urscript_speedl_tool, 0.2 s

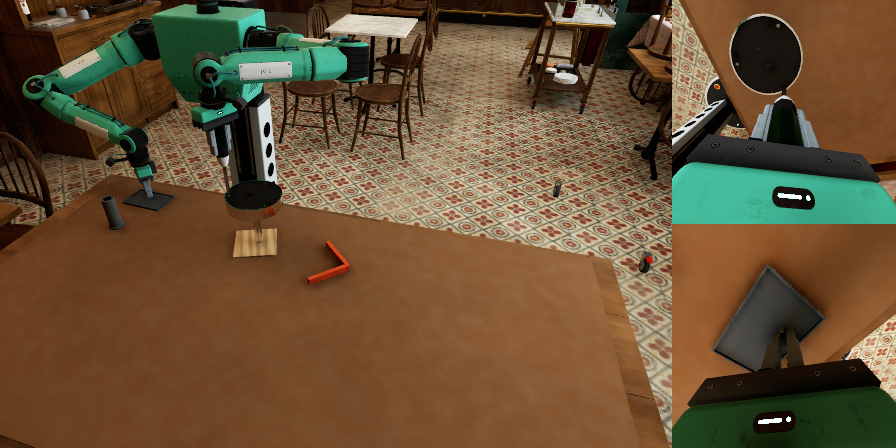R -678 849 1363, 0 100 0, -51 0 86, 9. L -309 531 1082, -1 100 1, -65 1 -76, 33. Base. Camera 864, 0 59 81, 100 0 0

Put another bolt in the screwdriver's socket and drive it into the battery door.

speedl(in_tool([-0.002, -0.001, 0.000, 0.00, 0.01, 0.00]), a=5) # right
rq_move(233) # right
speedl(in_tool([0.000, 0.000, 0.000, 0.00, 0.00, 0.00]), a=5) # left
rq_move(254) # left
set_base([0.000, 0.000, 0.00])
